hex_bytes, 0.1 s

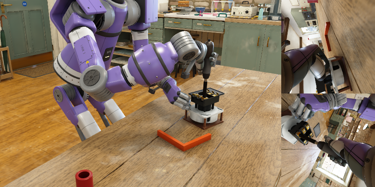R 282 261 964, 93 34 16, -21 11 97, 0, tips 64 96 79, 21 34 79, 5 30 66, -11 29 66. L 199 439 1002, 86 48 -15, 17 1 99, 0, tips 16 -41 105, 19 -50 107, 6 -45 63, -10 -43 55. Base. Camera 1254, 0 36 93, 100 0 0

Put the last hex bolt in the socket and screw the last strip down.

80F803807800800800FFF800800800800800800800800800800800800800800800800800800FFF800800800800800800800800800800800800800800800
